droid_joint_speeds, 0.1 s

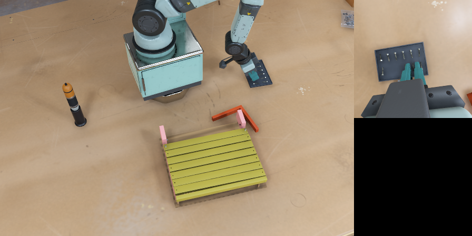R joints -63 57 9 135 2 -37 -17, 108 352 28, 7 44 -90, 99 -14 0, 12. Camera 1105 -281 1219, -60 17 -78, 33 94 -5

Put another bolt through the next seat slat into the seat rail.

[0.00, 0.06, -0.01, -0.03, -0.01, -0.03, 0.00, 0.87]
